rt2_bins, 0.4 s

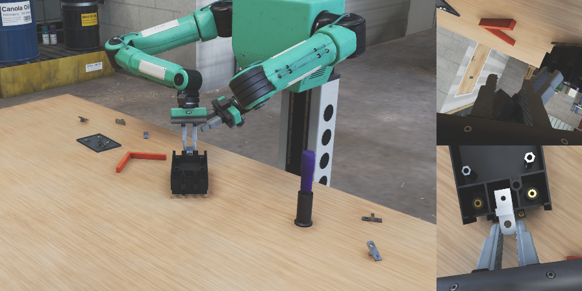R 459 -51 835, 24 28 -93, 71 -70 -3, 17. L 363 -93 872, 87 -35 -36, 27 93 -25, 30. Camera 1588 1117 1479, -68 -63 -37, -68 73 1

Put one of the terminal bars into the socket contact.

0 128 128 123 125 127 128 255 128 128 128 128 128 128 185
